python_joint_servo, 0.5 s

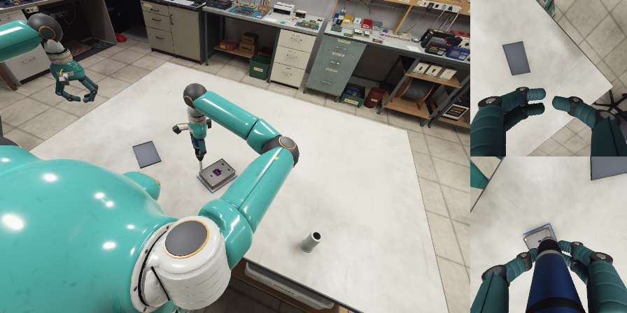R joints 90 35 -63 99 83 -97 35, 442 -15 944, 3 1 -100, 71 71 3, 27, tips 0 -22 145, 12 21 146, -12 22 146. L joints 47 96 -17 110 102 -103 -18, 378 419 1051, -1 1 -100, -64 77 1, 9, tips 0 14 129, 12 -12 130, -12 -12 130. Torso joints 467. Base. Camera -33 -307 1530, 64 20 -74, 38 -92 8
right.servo_j([1.566, 0.612, -1.101, 1.720, 1.445, -1.687, 0.617])
right.gripper.move(0.027)
right.move_thumb(0.000, -0.022, 0.145)
right.move_index(0.012, 0.021, 0.146)
right.move_middle(-0.012, 0.022, 0.146)
left.servo_j([0.823, 1.672, -0.288, 1.918, 1.789, -1.795, -0.307])
left.gripper.move(0.009)
left.move_thumb(0.000, 0.014, 0.129)
left.move_index(0.012, -0.012, 0.130)
left.move_middle(-0.012, -0.012, 0.130)
torso.move(0.467)
base.move(0.000, 0.000, 0.000)

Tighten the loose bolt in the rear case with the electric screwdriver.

right.servo_j([1.564, 0.607, -1.104, 1.716, 1.441, -1.685, 0.617])
right.gripper.move(0.012)
right.move_thumb(0.000, 0.008, 0.130)
right.move_index(0.012, -0.002, 0.136)
right.move_middle(-0.012, -0.004, 0.135)
left.servo_j([0.822, 1.672, -0.288, 1.918, 1.788, -1.795, -0.307])
left.move_middle(-0.012, -0.013, 0.130)
